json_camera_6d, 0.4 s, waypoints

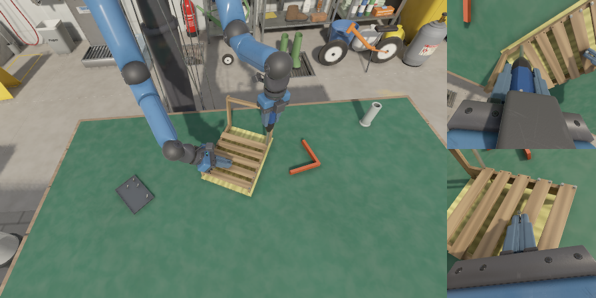R 15 58 849, 82 24 51, 12 81 -58, 2. L 169 -105 787, 7 57 82, -91 38 -18, 34. Base. Camera 802, -6 -58 -81
{"right": {"position": [0.015, 0.058, 0.849], "rotation": [0.553, -0.537, -0.637, 0.121, 0.808, -0.576], "gripper": 0.002}, "left": {"position": [0.169, -0.105, 0.787], "rotation": [0.411, 0.733, -0.542, -0.909, 0.376, -0.180], "gripper": 0.034}, "base": [0.000, 0.000, 0.000]}

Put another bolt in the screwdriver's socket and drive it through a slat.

{"right": {"position": [0.016, 0.061, 0.853], "rotation": [0.554, -0.537, -0.637, 0.120, 0.808, -0.576], "gripper": 0.004}, "left": {"position": [0.169, -0.103, 0.792], "rotation": [0.411, 0.734, -0.541, -0.909, 0.374, -0.183], "gripper": 0.024}, "base": [0.000, 0.000, 0.001]}
